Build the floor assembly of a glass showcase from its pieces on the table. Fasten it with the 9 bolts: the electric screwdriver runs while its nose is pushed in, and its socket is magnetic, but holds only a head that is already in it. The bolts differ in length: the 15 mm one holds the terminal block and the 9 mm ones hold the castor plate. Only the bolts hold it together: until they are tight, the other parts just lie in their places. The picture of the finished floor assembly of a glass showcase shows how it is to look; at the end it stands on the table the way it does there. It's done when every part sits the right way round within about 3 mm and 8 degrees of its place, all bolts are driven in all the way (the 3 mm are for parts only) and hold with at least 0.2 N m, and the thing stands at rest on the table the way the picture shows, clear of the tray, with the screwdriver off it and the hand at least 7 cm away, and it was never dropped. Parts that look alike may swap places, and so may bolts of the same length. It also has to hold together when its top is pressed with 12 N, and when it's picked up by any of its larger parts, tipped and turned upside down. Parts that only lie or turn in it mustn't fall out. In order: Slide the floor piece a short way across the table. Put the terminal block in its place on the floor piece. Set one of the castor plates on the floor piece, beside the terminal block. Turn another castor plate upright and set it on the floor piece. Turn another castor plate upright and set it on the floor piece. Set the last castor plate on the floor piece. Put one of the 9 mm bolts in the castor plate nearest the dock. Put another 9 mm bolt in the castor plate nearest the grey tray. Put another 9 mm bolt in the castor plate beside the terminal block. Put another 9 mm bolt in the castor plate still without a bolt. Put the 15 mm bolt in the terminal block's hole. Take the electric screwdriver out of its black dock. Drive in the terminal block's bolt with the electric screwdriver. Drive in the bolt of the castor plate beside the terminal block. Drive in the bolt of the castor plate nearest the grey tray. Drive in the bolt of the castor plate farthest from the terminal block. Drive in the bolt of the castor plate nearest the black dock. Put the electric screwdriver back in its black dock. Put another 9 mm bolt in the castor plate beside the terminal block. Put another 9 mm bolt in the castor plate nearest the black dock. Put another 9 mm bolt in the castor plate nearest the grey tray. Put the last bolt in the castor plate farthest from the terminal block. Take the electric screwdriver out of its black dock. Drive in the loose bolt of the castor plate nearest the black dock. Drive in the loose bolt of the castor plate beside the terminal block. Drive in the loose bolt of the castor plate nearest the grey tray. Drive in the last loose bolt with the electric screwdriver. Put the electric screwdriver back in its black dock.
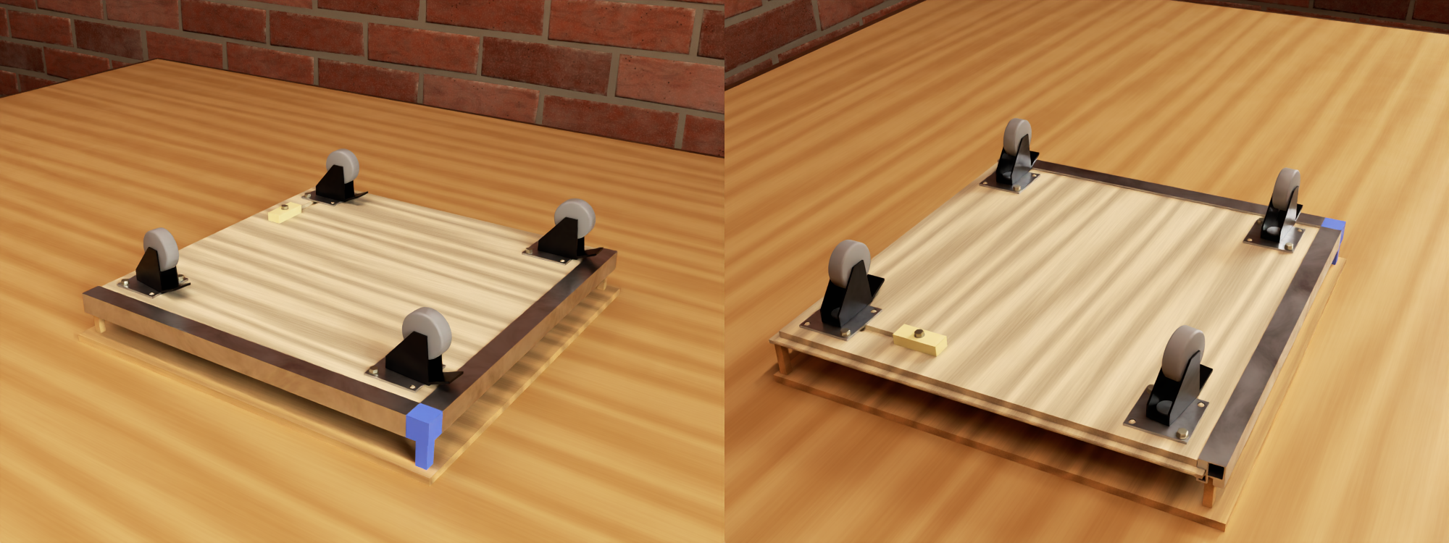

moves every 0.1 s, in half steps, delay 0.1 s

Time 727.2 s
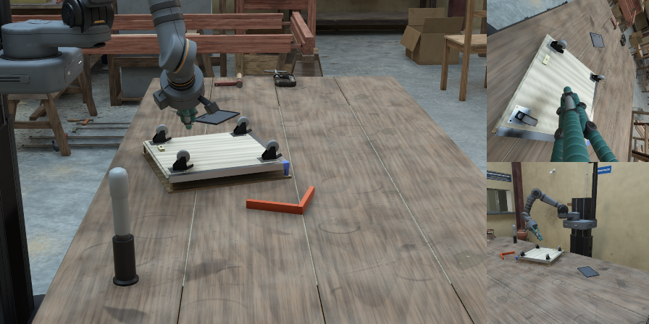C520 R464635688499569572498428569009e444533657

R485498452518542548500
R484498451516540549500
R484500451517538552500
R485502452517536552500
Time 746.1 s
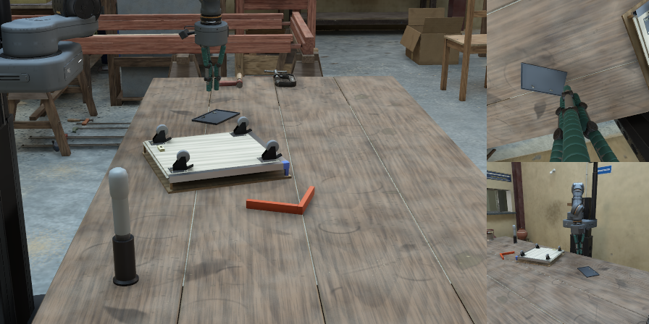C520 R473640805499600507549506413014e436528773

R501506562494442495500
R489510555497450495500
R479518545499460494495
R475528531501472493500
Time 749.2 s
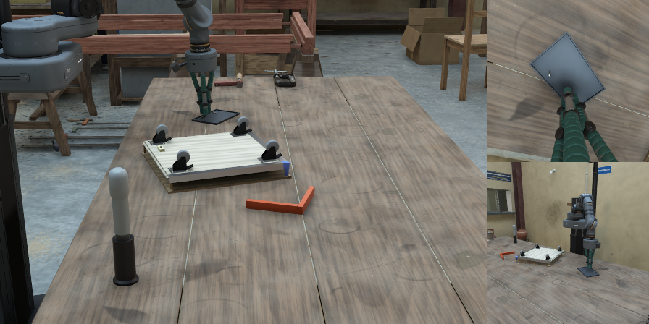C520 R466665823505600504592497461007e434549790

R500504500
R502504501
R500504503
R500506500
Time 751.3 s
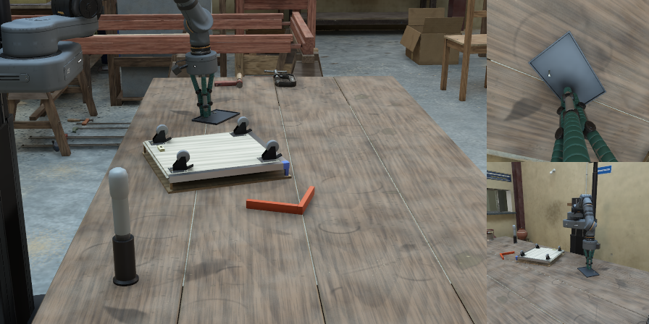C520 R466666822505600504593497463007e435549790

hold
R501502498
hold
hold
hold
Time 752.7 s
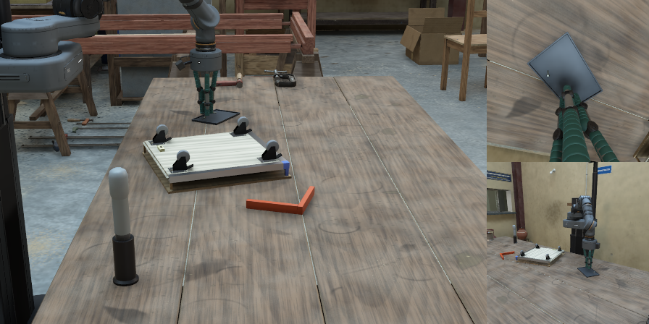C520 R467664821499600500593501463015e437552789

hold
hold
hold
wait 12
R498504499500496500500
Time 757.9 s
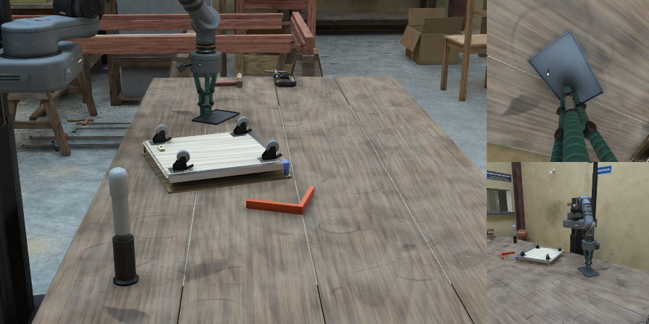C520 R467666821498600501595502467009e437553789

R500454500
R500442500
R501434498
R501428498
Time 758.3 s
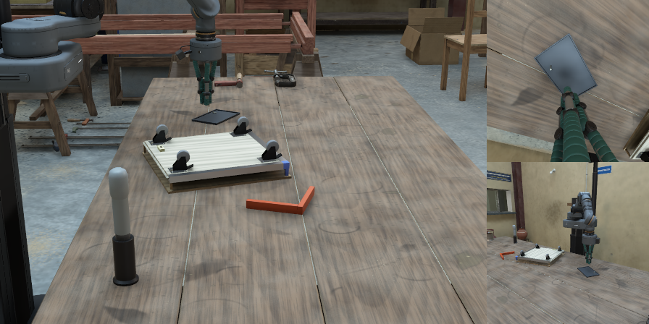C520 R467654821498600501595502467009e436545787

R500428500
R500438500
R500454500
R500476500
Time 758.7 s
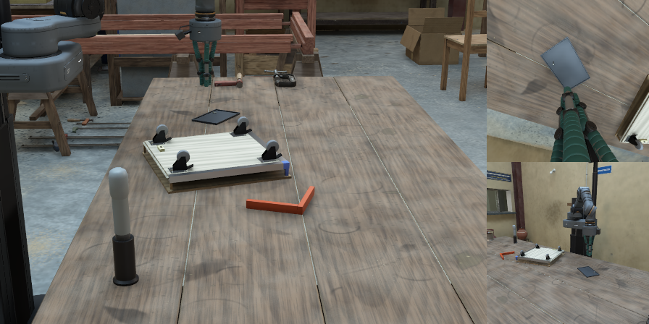C520 R467639821498600501595502468009e433536784

hold
hold
hold
hold
hold
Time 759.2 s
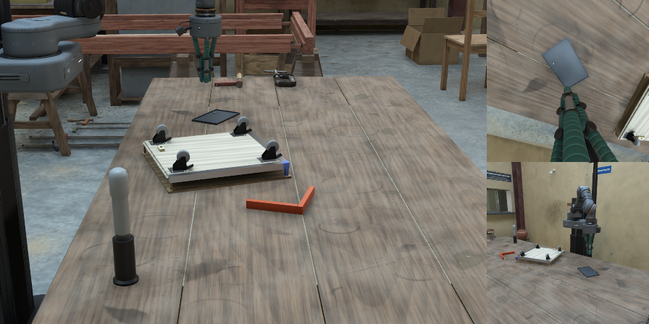C520 R467637821498600501595502468009e433535783

hold
hold
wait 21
R500498500
R500492500
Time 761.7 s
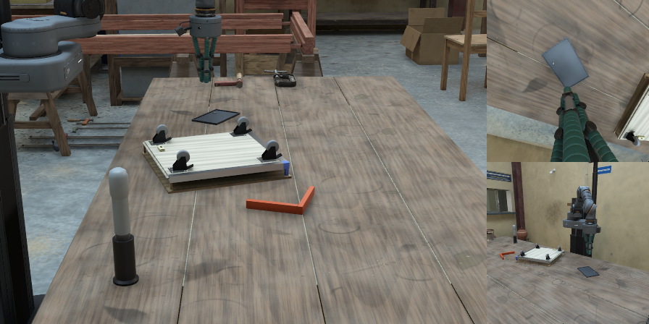C520 R467637821498600501595502468009e433535783

R502484501
R502476501
R499474502
R497476500
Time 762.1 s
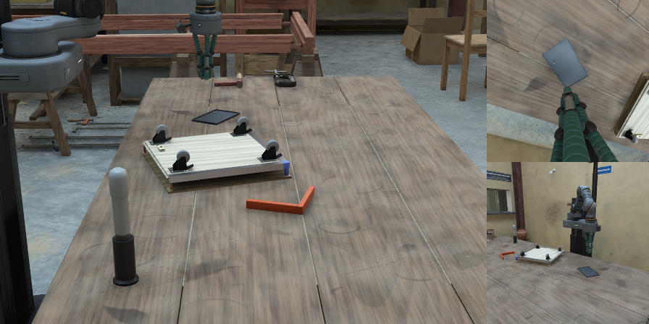C520 R467634821498600501595502468009e433533783

R498478499
R500480497
R500484497
hold
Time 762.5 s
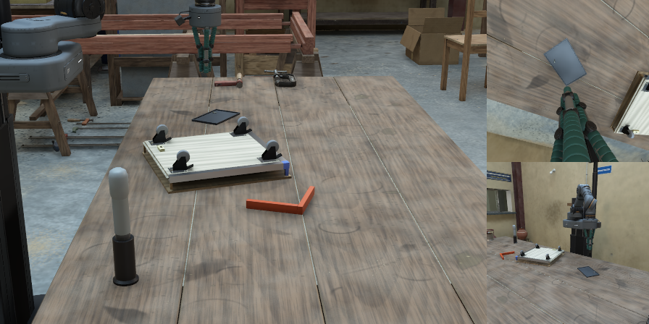C520 R467629821498600501595502468009e432531781

hold
hold
hold
B500501500
B500508500
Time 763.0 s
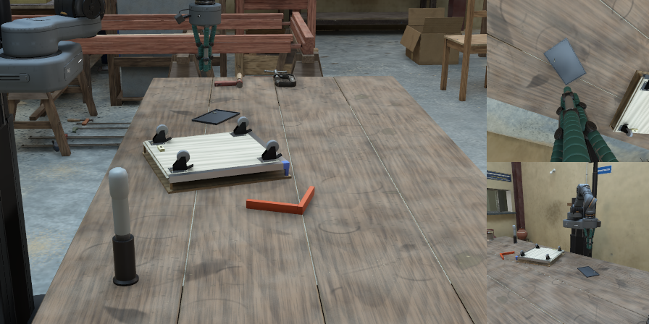C520 R467628821498600501595502468009e431530781

B500520500
R501502506 B500534500
B499545500
B499553500
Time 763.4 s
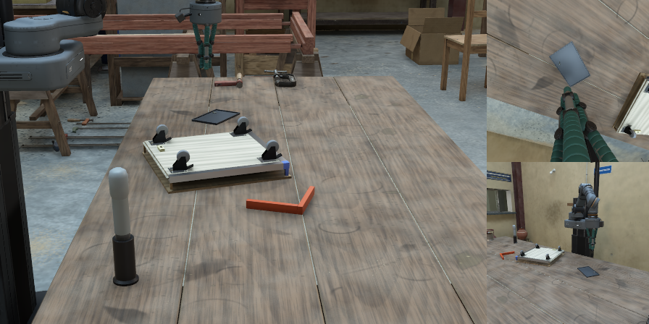C520 R467628829498600502595502468009e431530789

R499500502498500499500 B500559500
R500500500 B499561500
B499559500
B500554500
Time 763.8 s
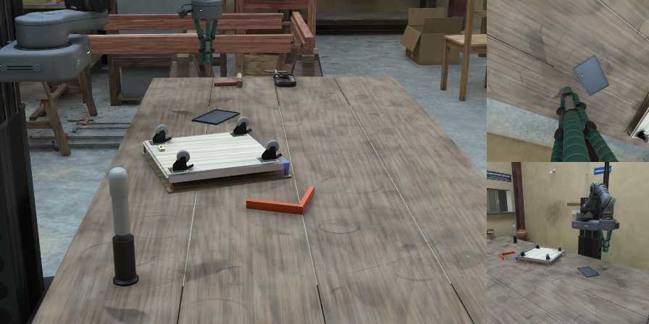C520 R467628855498600501595502468009e431530815

B499547499
B499537499
B500525500
B500512501
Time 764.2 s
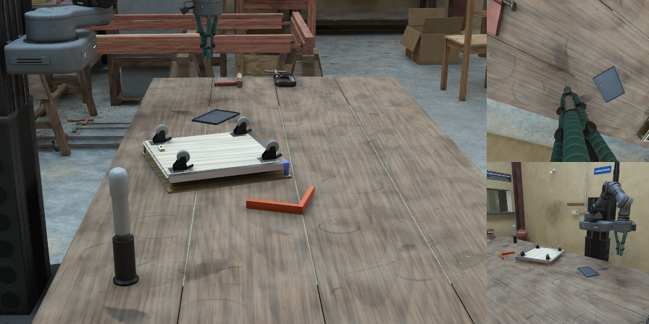C520 R466628875498600500595502467009e430530836

hold
hold
hold
hold
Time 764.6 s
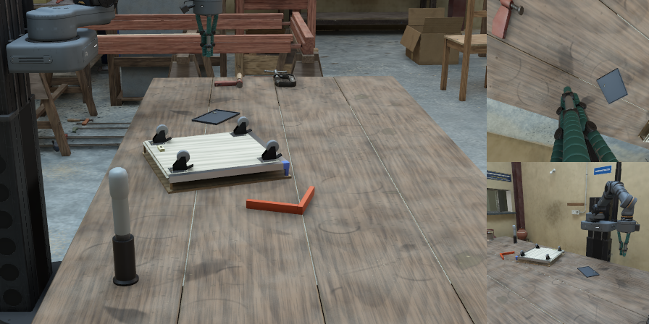C520 R466628879498600500595502468009e430530839

hold
hold
hold
hold
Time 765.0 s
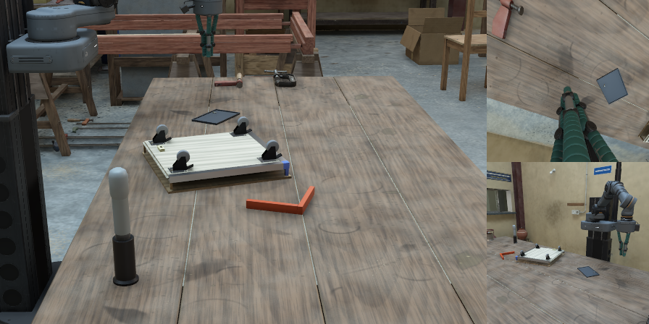C520 R466628879498600501595502468009e430530839

hold
hold
R500502500
R500514500e500514500
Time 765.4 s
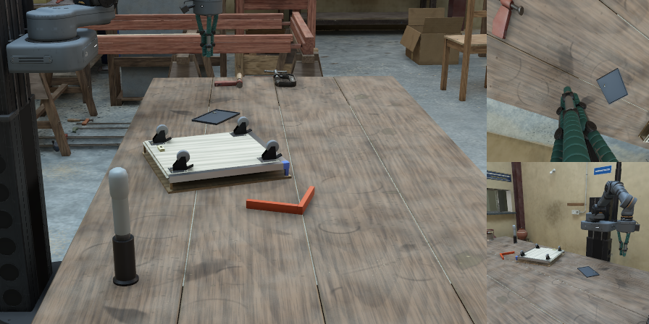C520 R466628879498600501595502468009e430530839

R500530500e500530500
R500544500e500544500
R500552500e498552499
R500554500e498558499
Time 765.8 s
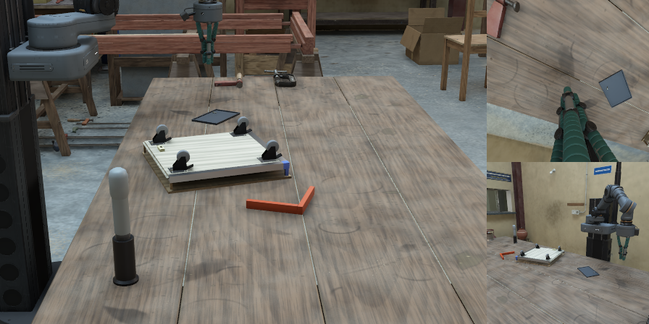C520 R466636879498600501595502468009e430536839

R500552500e498558499
R500544500e497552497
R500532500e497540495
R500514500
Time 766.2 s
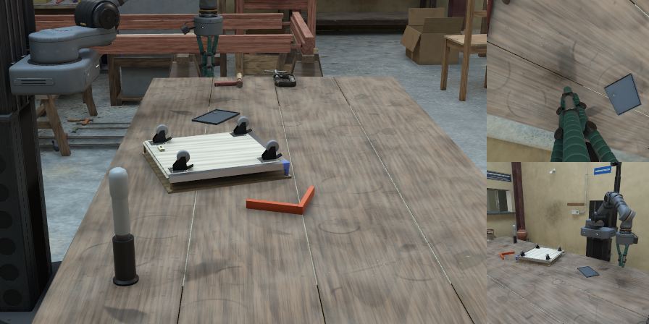C520 R466646879498600500595502468009e430547840

hold
hold
hold
hold
hold
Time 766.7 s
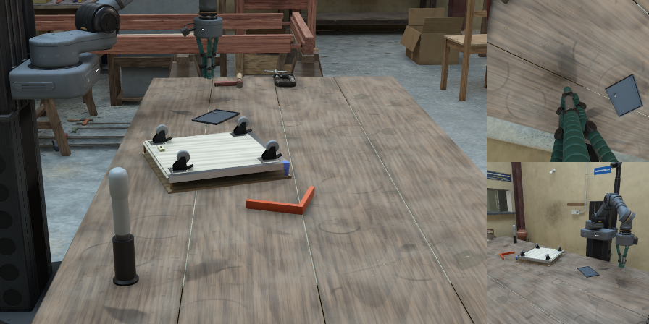C520 R466647879498600501595502468009e430549839

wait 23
R501492498
R501480498
R500464500
R500452500
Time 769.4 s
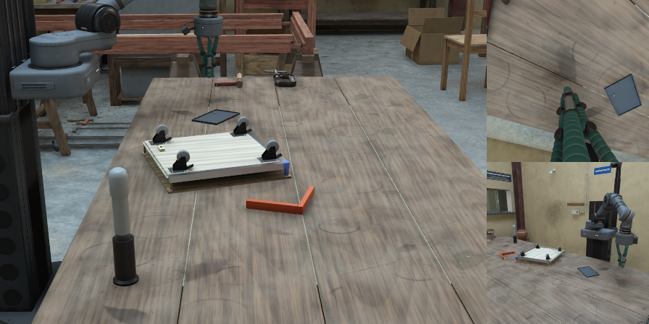C520 R466645879498600501595502468009e430548839

R500440500
R502434501
R502436501
R500446500
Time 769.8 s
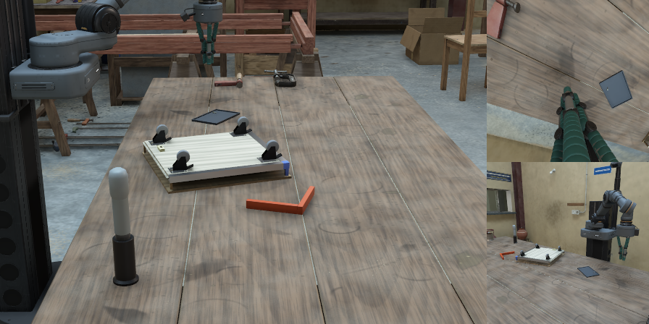C520 R466632879499600501595502468009e428544837

R498464499
R500478500
R499490502
hold
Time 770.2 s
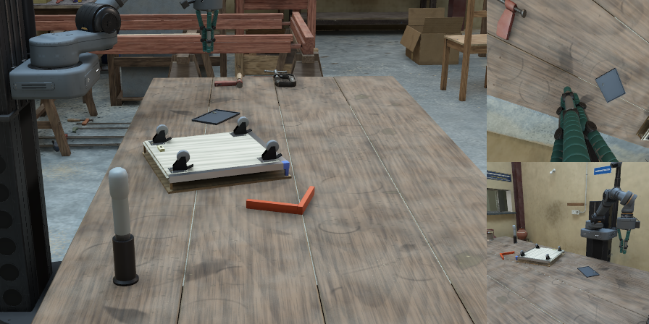C520 R466623879498600501595502468009e428543835

hold
hold
hold
B500498500
B500492500
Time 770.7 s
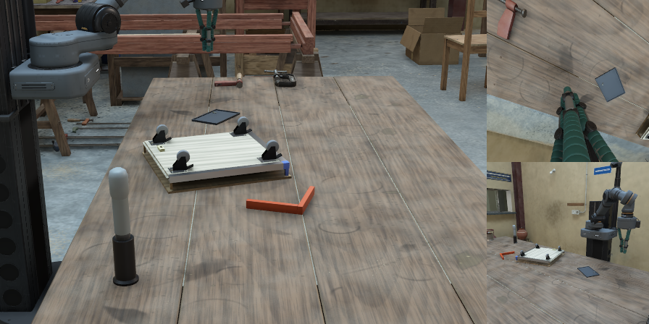C520 R466623879498600501595502468009e427543836

B500485500
B501479500
B501472500
B500466500
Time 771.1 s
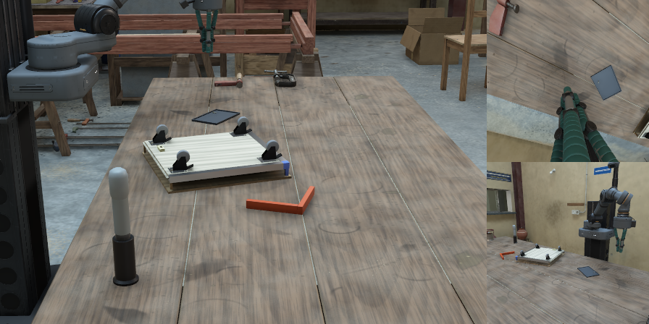C520 R466623872498600501595502468009e428543830

B500460500
B500455500
B501449501
B501445501
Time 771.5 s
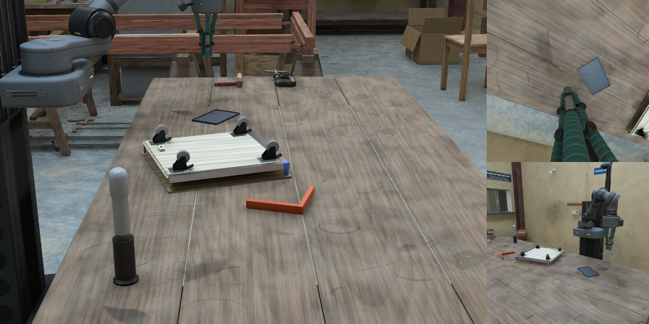C520 R466623854498600501595502468009e428543813

B500441500
B501437500
B501434500
B500432500
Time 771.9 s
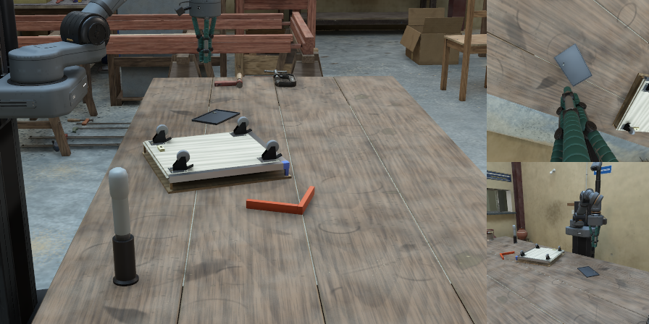C520 R467623827498600501595502468009e428543787

B501431500
B501430501
B500429501
B501429500
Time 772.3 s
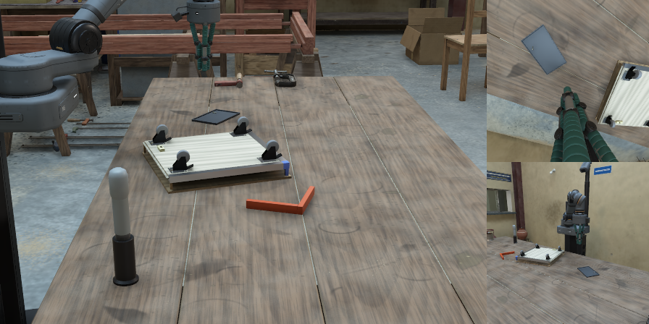C520 R467623796498600501595502468009e429543756

B501430500
B500431500
R500500500 B500434501
B501437501
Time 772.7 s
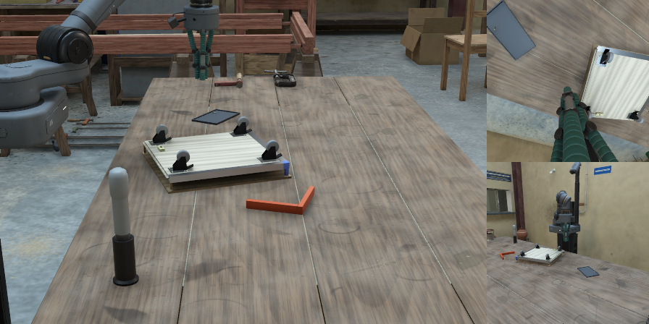C520 R468623765498600501595502468009e429543725

B501440500
B500444500
B500448500
B500453500
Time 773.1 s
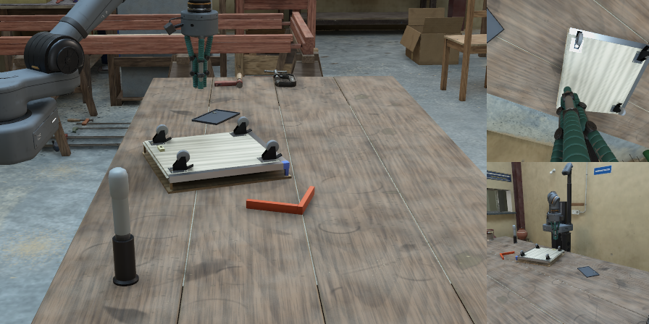C520 R468623739498600501595502468009e430543698

B501459500
B501465500
B500471500
B500478500
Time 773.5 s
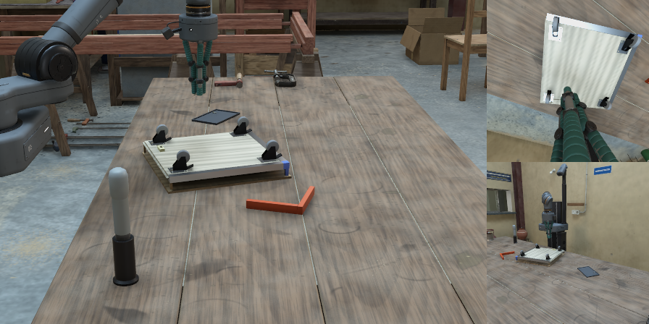C520 R469623721498600501595502468009e430543679

B500484501
B500490500
hold
hold
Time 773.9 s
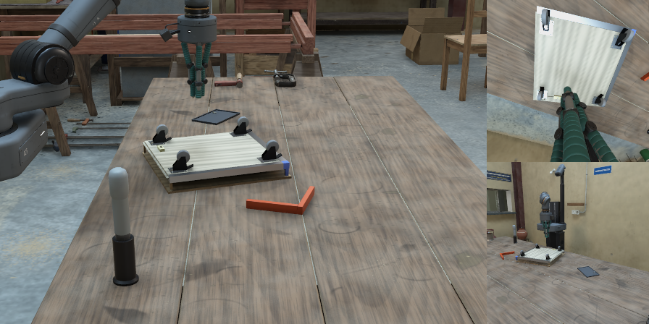C520 R469623715498600501595502468009e430543671

hold
hold
hold
hold
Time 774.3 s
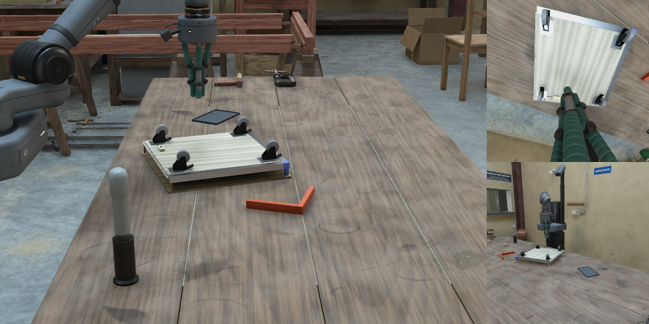C520 R469623715498600501595502468009e430543671

hold
hold
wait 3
R500508500
R500522500e500522500
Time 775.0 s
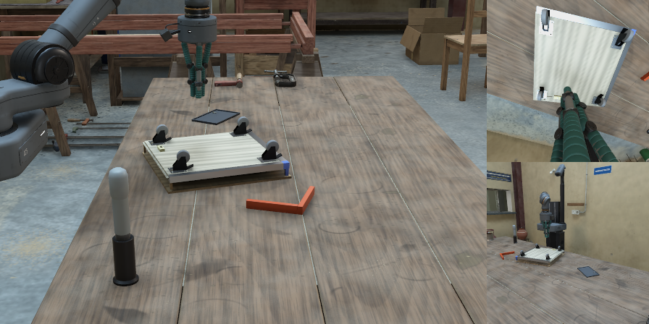C520 R469623715498600501595502468009e430543671

R500536500e500540500
R500548500e498552499
R500554500e498556499
R500556500e498562499
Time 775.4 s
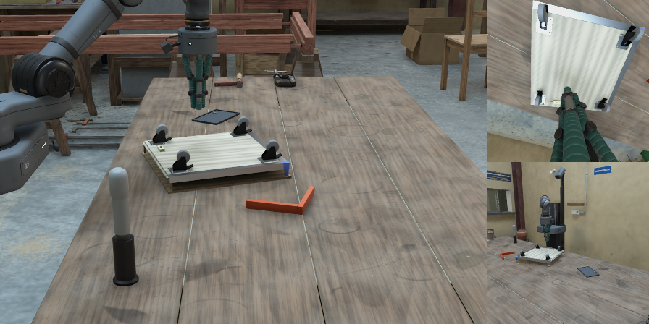C520 R469632715498600501595502468009e430550671

R500552500e498560499
R500542500e497554497
R498530499e495542496
hold
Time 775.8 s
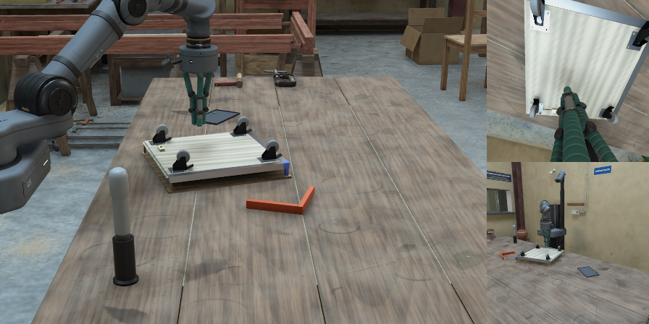C520 R469643715498600500595502468009e431561672

hold
hold
hold
hold
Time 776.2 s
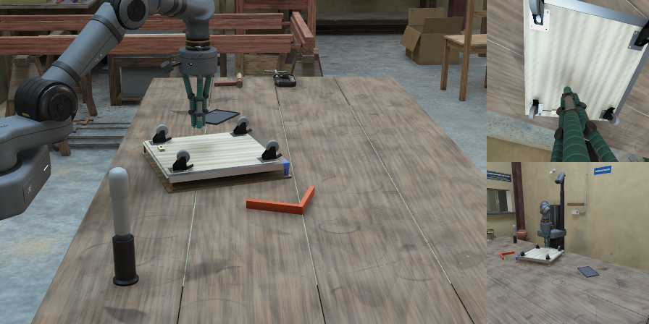C520 R469644715498600501595502468009e430563671

hold
R503498505501500498500
R508496512505498497500
R514492521511496493500
R519486531517494488500
